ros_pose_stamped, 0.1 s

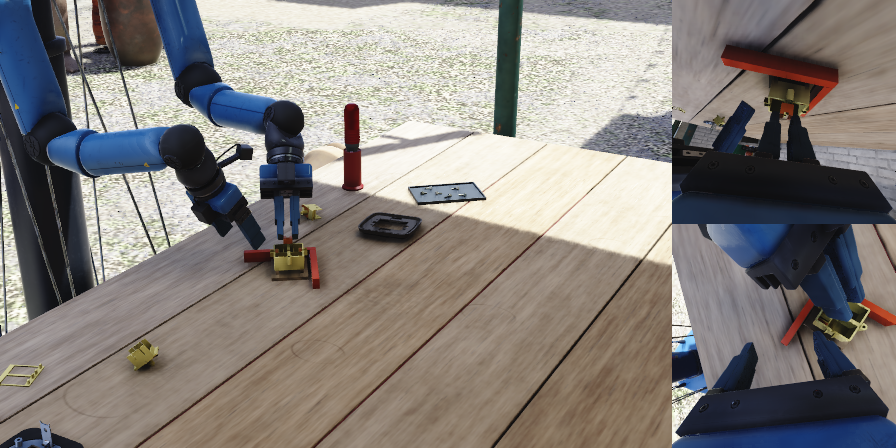R 525 -105 60, 9 49 -87, 98 -18 0, 79. L 609 -74 71, 40 -58 -71, 80 59 -2, 15. Base. Camera 1517 -1319 740, -50 77 -39, 84 54 -2
right_pose: {position: {x: 0.5252, y: -0.1050, z: 0.0600}, orientation: {x: -0.743, y: -0.618, z: -0.198, w: 0.164}}
right_gripper: {position: 0.0785}
left_pose: {position: {x: 0.6088, y: -0.0743, z: 0.0713}, orientation: {x: 0.413, y: 0.827, z: -0.181, w: 0.335}}
left_gripper: {position: 0.0148}
base: {forward: 0.0000, left: 0.0000, turn_left: 0.000}

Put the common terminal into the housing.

right_pose: {position: {x: 0.5251, y: -0.1050, z: 0.0601}, orientation: {x: -0.743, y: -0.618, z: -0.198, w: 0.164}}
left_pose: {position: {x: 0.6082, y: -0.0738, z: 0.0679}, orientation: {x: 0.413, y: 0.827, z: -0.180, w: 0.335}}
left_gripper: {position: 0.0000}
base: {forward: 0.0000, left: 0.0001, turn_left: 0.000}
